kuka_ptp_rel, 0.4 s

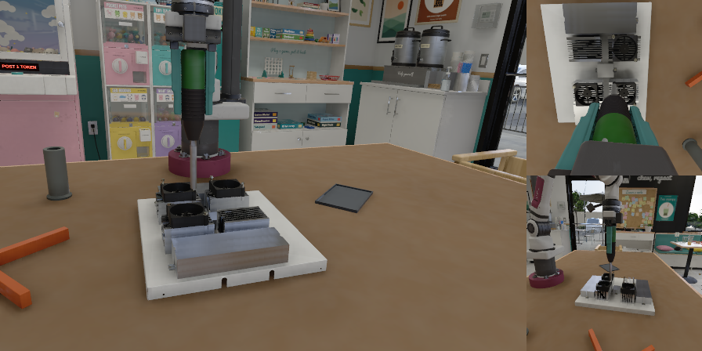R joints 18 18 99 -21 74 -27, 367 -118 221, 0 0 -100, -20 -98 0, 37. Camera 949 -277 298, -85 43 -30, 43 90 5

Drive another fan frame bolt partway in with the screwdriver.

GRIP(27.3)
